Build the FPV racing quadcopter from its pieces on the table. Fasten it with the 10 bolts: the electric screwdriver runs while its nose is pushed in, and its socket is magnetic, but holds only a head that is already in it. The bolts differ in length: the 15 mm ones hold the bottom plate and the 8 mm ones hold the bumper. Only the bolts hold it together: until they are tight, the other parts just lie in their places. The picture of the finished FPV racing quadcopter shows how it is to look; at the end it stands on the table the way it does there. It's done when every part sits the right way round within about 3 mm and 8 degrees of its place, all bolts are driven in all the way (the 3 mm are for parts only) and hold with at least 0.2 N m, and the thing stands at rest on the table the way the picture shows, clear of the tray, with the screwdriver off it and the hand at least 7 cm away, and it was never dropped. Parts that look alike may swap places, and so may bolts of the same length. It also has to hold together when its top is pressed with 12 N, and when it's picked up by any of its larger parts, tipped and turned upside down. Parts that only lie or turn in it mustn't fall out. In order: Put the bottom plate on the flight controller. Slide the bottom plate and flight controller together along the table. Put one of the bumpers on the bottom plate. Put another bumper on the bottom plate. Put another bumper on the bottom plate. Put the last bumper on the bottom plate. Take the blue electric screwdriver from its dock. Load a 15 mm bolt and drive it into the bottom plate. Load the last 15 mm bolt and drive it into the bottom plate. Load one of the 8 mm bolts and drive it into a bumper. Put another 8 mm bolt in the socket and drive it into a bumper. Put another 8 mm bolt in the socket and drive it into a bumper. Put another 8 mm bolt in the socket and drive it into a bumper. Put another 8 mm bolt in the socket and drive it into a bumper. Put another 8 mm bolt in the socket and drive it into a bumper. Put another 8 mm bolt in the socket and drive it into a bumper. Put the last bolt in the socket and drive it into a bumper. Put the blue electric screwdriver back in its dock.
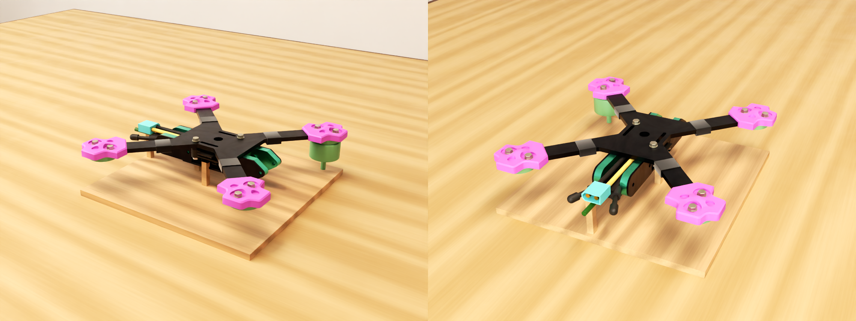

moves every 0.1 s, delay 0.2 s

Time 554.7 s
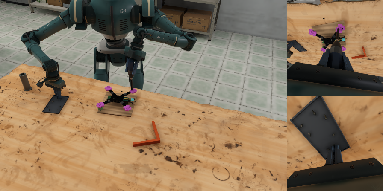C540 R375728518500600499411501545002e330666578 L480685519475589462583500444034e561660564

hold
hold
L500505500
hold
hold
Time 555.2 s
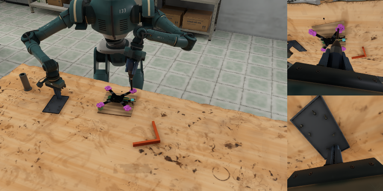C540 R375728518500600499411501545002e330666578 L480686519475589462583500444034e561661564

hold
hold
hold
hold
hold
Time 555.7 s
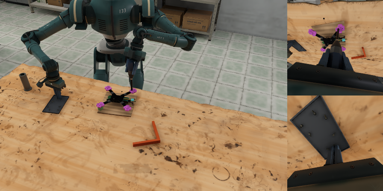C540 R375728518500600499411501545002e330666578 L480686519475589462584500445034e561661564

L500505500
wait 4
Le487533502
hold
hold
hold
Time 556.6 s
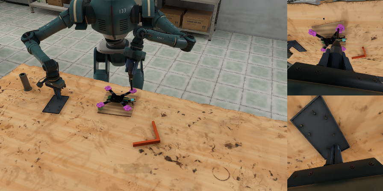C540 R375728518500600499411501545002e330666578 L480686519475589462583499444034e557668564

hold
hold
hold
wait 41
R501501500
R501496500 L500503500
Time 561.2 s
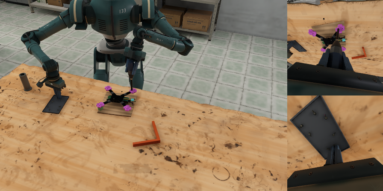C540 R375728518500600499411501545002e330666578 L480686519475589462583500444034e557668564

R501491500500499499500 L499502500
R503485498496494496500 L496501502499500497500
R506482497492488492500 L491501505496500493500
R509484497488484489500 L484503509491500486500
R512485496485480486500 L478504513488501481500e467484471
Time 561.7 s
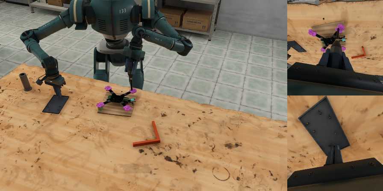C540 R377723517505600495408506539002e328664579 L479685520478589460583496445034e556668563

R512487495484479486500 L479504512488501482500e467476472
R512486495482479486500 L483503510490500485500e469476477
R513486496480479487500 L490493505e483476486
R512485496479480488500 L496481499500501501500e501473494
R512485496477481489500 L500468493504501508500e515464500
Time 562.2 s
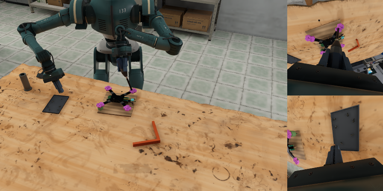C540 R383715515535590474407535496002e322657590 L469687525505583444576460449034e539659549

R513484496476482489500 L502458489508500513500e522458506
R513484497475483490500 L501452488510500515500e521466509
R513484497474485492500 L500451487510500515500
R511485497474487493500 L496459486508500513500
R509487497476489494500e500508509 L491468487506500510500
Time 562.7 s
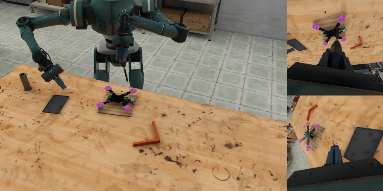C540 R391705513565560454426538445002e318651601 L469663520485589456582487445034e547639551

R509486497475490494500 L480476489504500507500
R511485497473491494500e504528511 L466486491502500504500
R511485495474493495500 L456495492
R512487495478494495500 L451499491
R515490492483495496500 L450500491
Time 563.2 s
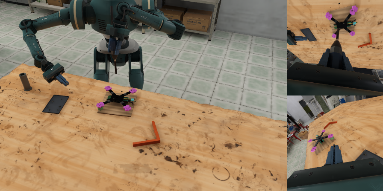C540 R395698512578531446439516422002e319658605 L457653514475589463583500444034e540636547

R519496489490497498500 L450500490
R521498488 L449499489
R516499490499499500500 L449499489
R510499495 L450499489e453490502
R505500498 L450500489
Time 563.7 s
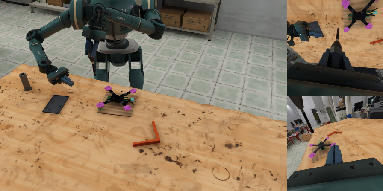C540 R405694506583515446445501416002e325675602 L426653508475590463583500444034e509631541

L454501490
L463505492
L475505495
L490504497
L499502499
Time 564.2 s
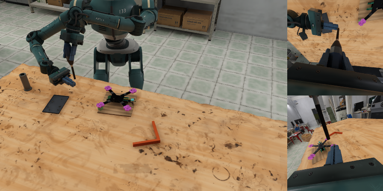C540 R406694506583515446445501416002e325676601 L404655503475590463583500444034e486629544

L501501499
hold
hold
hold
hold
hold
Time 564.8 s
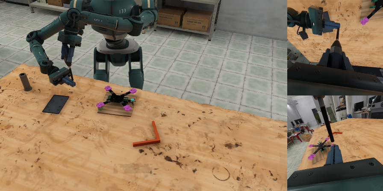C540 R406694506583515446445501416002e325676601 L404656502475589463583500444034e486629544

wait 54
L501501500
L502503499
L502504498
L501505499
L500504500
L500502500
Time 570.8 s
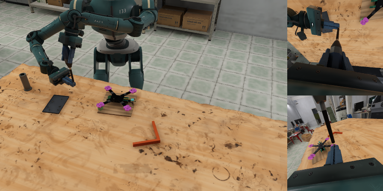C540 R406694506583515446445501416002e325676601 L404658502475589463583500444034e486630544

L501501500
L500501501
L500502501
L500504501
R500499500499500500500 L500505500
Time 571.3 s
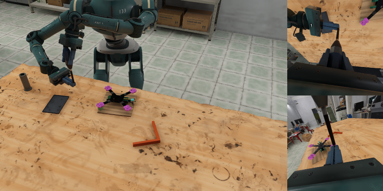C540 R406695506583515446445501416002e325675601 L404660502475589463583500444034e487632544

L500508500
R500497500 L501505500
R500496500 L501498500
L500495500
L499497501
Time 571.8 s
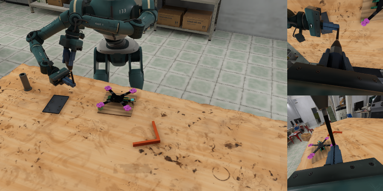C540 R406695506583516446445500416002e325675601 L404661502474589463583500444034e487633544

hold
L500500500
hold
hold
hold
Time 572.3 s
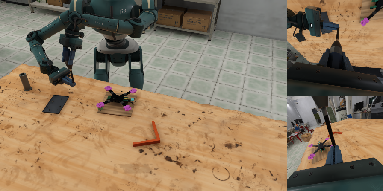C540 R406694506583515446445500416002e325676601 L404660502475589463583500444034e487632544

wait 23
L500502501
L500505501
L500508500e502502499
L500507500
L501500500
L501496500
